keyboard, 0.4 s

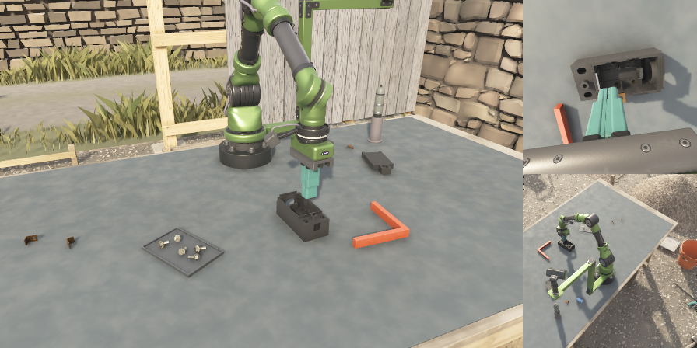R 101 404 765, 0 100 0, -45 0 89, 0. Camera 493, 0 43 90, 100 1 0

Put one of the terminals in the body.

> d1 f28 s2 e2 x1
